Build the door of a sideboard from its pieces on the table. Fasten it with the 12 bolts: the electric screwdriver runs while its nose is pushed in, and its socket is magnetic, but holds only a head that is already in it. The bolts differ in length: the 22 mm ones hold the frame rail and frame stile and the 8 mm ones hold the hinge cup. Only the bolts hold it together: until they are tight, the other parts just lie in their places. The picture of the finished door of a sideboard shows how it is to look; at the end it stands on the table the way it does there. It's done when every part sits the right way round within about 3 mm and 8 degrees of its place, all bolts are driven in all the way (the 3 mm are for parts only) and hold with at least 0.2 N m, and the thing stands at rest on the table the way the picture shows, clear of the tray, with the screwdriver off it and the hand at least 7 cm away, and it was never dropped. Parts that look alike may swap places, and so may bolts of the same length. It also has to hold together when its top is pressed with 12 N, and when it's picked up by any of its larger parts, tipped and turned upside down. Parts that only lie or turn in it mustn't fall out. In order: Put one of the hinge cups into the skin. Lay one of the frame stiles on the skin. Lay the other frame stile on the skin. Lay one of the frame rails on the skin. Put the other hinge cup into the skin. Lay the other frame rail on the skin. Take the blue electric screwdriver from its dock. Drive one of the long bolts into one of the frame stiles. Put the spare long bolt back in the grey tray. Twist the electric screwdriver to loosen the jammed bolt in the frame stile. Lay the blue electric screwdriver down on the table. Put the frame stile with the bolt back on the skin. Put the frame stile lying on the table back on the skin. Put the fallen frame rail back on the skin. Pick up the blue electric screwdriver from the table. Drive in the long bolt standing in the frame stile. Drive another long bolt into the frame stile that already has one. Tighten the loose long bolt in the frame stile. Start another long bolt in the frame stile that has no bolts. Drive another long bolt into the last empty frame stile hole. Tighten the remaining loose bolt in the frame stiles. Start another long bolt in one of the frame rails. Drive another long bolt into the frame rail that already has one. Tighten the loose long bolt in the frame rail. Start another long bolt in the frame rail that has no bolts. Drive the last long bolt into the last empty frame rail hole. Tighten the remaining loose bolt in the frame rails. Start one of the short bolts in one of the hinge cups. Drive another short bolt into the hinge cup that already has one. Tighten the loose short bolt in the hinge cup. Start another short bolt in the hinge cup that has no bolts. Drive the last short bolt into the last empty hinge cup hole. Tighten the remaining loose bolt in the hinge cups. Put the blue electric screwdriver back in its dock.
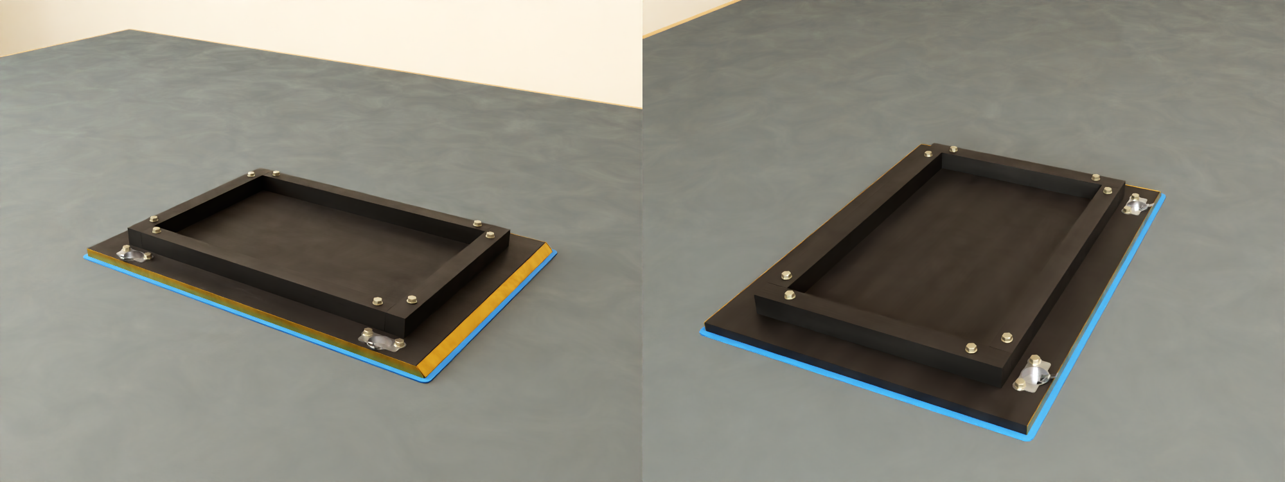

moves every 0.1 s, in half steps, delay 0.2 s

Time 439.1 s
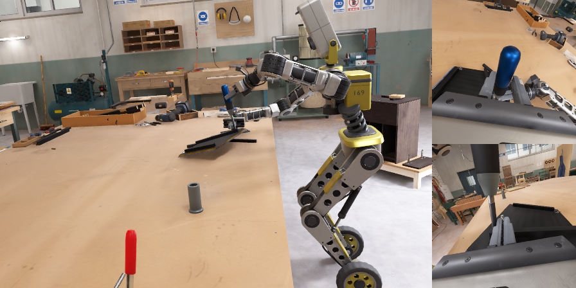C515 R513600719478500403403500522002e594594794 L512563722428551547554499584035e556522626

hold
hold
hold
L502502499
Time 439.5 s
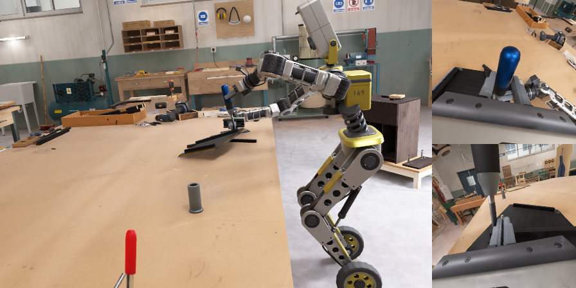C515 R513600719478500403403500522002e594594794 L512563722428551547554499584035e556522626

L502500499
hold
L502498499494500500500
L502500496497500500500
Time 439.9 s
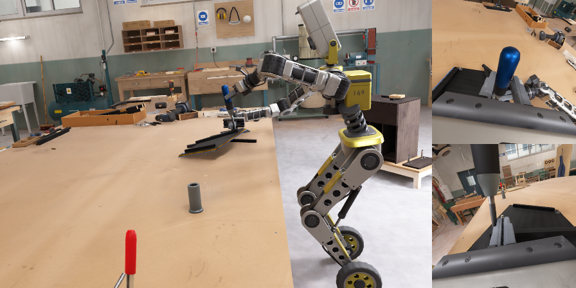C515 R513600719478500403403500522002e594594794 L512563722428551548555499584034e556522626

L505498493499502498500
L508498488497508500500
L510500481495510497500
L512502477497512497500
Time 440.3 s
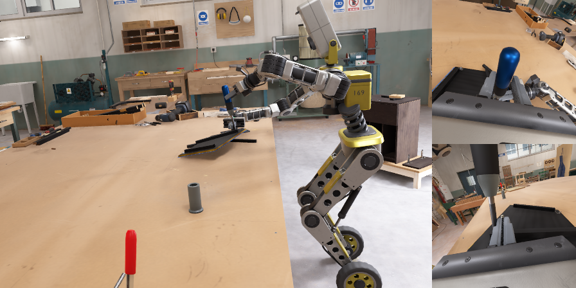C515 R513600719478500403403500522002e594594794 L513563722428550548555499584034e556523625

L512502477497514500500
L512506474496514498500e516500460
L512504471496512498500
L513504473496512498500
